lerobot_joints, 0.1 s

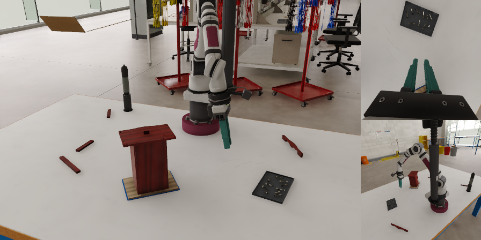R joints -26 29 99 -1 56 86, 369 224 150, -1 19 -98, 99 10 1, 17. Camera 1274 463 649, -83 -37 -41, -40 92 -2
{"j1.pos": -25.5, "j2.pos": 29.1, "j3.pos": 99.0, "j4.pos": -1.2, "j5.pos": 56.3, "j6.pos": 85.9, "grip.pos": 21}

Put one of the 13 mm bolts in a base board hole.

{"j1.pos": -30.6, "j2.pos": 32.0, "j3.pos": 102.6, "j4.pos": 5.7, "j5.pos": 45.5, "j6.pos": 96.4, "grip.pos": 13}
